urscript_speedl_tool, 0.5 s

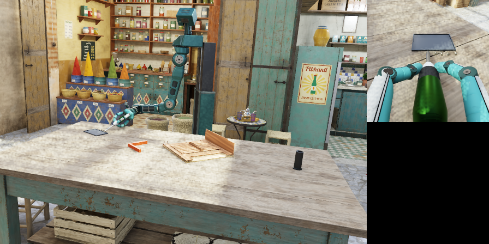R -446 551 2189, -63 42 -65, -50 42 76, 25, tips 0 -19 151, 19 11 151, -19 11 151. Base. Camera 605, 1 23 97, 100 -5 0

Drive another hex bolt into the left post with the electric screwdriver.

speedl(in_tool([-0.007, 0.003, -0.026, 0.00, 0.00, 0.00]), a=5)
rq_move(237)
set_thumb([0.000, 0.000, 0.000])
set_index([0.000, 0.000, 0.000])
set_middle([0.000, 0.000, 0.000])
set_base([0.000, 0.000, 0.000])
